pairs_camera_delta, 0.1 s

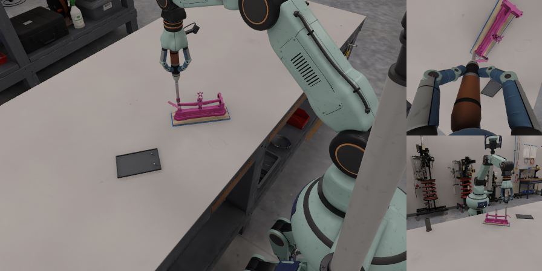R -97 -239 1069, -2 67 74, 16 74 -66, 22, tips 0 -25 145, 14 8 144, -15 6 144. Base. Camera 836, -1 -69 -73

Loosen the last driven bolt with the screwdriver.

rotation rx=+0.1 ry=+0.0 rz=+0.0 grip=-15 thumb thumb_x=-1 thumb_y=+31 thumb_z=-18 index index_x=-25 index_y=-19 index_z=-20 middle middle_x=+23 middle_y=-20 middle_z=-20 | base forward=+0 left=+0 turn_left=+0.0
